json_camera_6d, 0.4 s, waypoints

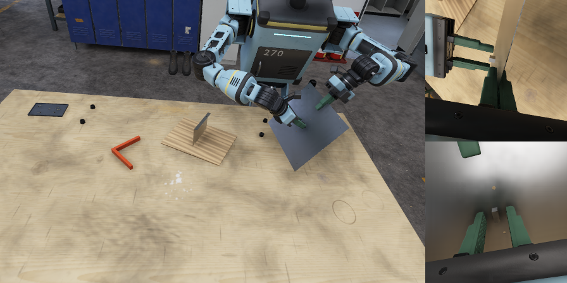R 349 -76 1142, 75 38 54, 19 65 -73, 30. L 418 -133 1122, -63 65 42, 75 38 54, 1. Base. Camera 837, 10 -75 -65
{"right": {"position": [0.349, -0.076, 1.142], "rotation": [0.631, -0.655, -0.416, 0.194, 0.653, -0.733], "gripper": 0.030}, "left": {"position": [0.418, -0.133, 1.122], "rotation": [-0.188, -0.660, 0.728, 0.752, 0.380, 0.539], "gripper": 0.001}, "base": [0.000, 0.000, 0.000]}

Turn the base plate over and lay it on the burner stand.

{"right": {"position": [0.353, -0.075, 1.146], "rotation": [0.632, -0.653, -0.418, 0.194, 0.655, -0.731], "gripper": 0.030}, "left": {"position": [0.418, -0.134, 1.121], "rotation": [-0.188, -0.658, 0.729, 0.747, 0.387, 0.542], "gripper": 0.000}, "base": [0.000, 0.000, 0.000]}
